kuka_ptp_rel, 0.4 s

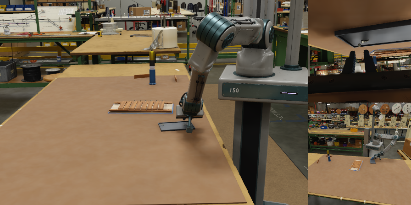R joints 15 79 -30 130 -36 18 -10, 66 -271 33, -80 -24 -55, 29 -96 0, 18. Torso joints 611. Base. Camera 1535 28 547, -92 -28 -28, -29 96 -2

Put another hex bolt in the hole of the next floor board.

PTP_REL {A1 -0.39, A2 0.93, A3 -0.08, A4 -0.27, A5 -0.06, A6 -0.65, A7 0.29}
GRIP(11.1)
